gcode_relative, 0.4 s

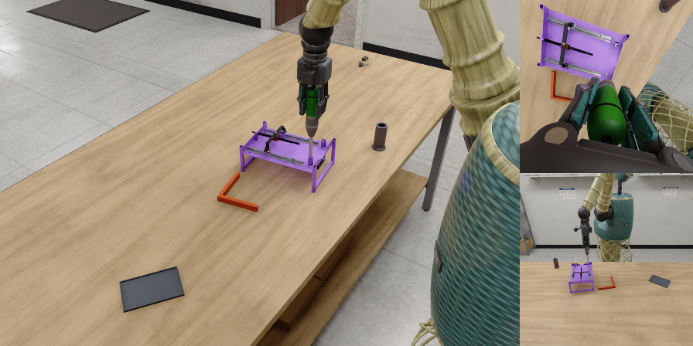R 466 -532 276, 0 -2 -100, -95 32 -1, 35. Base. Camera 414 646 946, 14 -78 -61, -99 -15 -3

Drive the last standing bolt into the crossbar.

G91 G1 X-0.7 Y0.2 Z-5.0 A0.0 B0.0 C0.0 S25.4
